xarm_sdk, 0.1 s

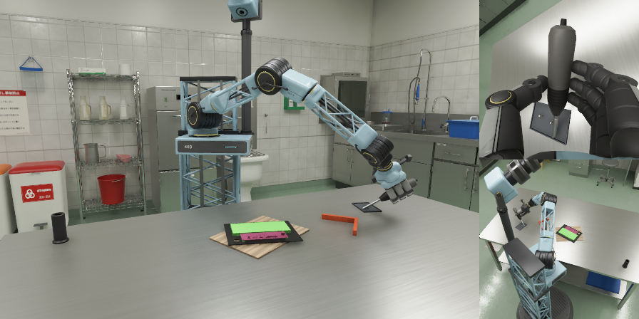R 343 841 94, -55 49 -68, 83 28 -48, 31, tips 0 -28 175, 30 26 177, 0 26 177, -30 25 177. Base. Camera 1651 323 444, -98 -9 -17, -9 100 0
arm.set_servo_cartesian([342.9, 841.1, 94.0, -144.7, -33.9, 86.8])
arm.set_gripper_position(172)
arm.move_thumb(0.0, -28.3, 175.4)
arm.move_index(30.3, 26.3, 177.1)
arm.move_middle(0.0, 25.7, 177.4)
arm.move_ring(-30.3, 25.1, 177.3)
base.move(0.0, 0.0, 0.0)

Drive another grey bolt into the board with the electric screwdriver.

arm.set_servo_cartesian([342.8, 838.8, 96.0, -151.3, -33.9, 87.0])
arm.set_gripper_position(87)
arm.move_thumb(0.0, 0.0, 164.2)
arm.move_index(30.3, 11.9, 172.8)
arm.move_middle(0.0, 10.7, 172.6)
arm.move_ring(-30.3, 8.6, 171.9)
